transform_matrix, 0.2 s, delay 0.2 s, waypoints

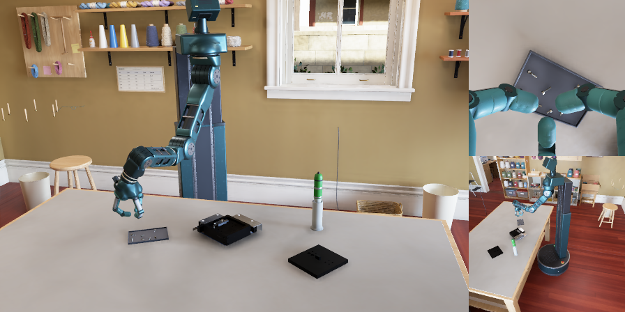R 405 -363 848, -16 12 -98, 9 99 10, 21, tips 0 -19 136, 16 9 136, -16 9 136. Base. Camera 1950 -392 1548, -92 25 -30, 27 96 -3
matrix: -0.983 0.093 -0.158 0.405 0.075 0.990 0.115 -0.363 0.167 0.102 -0.981 0.848; gripper: 0.021; thumb: 0.000 -0.019 0.136; index: 0.016 0.009 0.136; middle: -0.016 0.009 0.136
base: 0.000 0.000 0.000

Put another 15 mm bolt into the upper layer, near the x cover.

matrix: -0.986 0.036 -0.165 0.426 0.019 0.994 0.105 -0.338 0.167 0.100 -0.981 0.848; index: 0.016 0.010 0.136; middle: -0.017 0.010 0.137
base: 0.001 0.000 -0.004
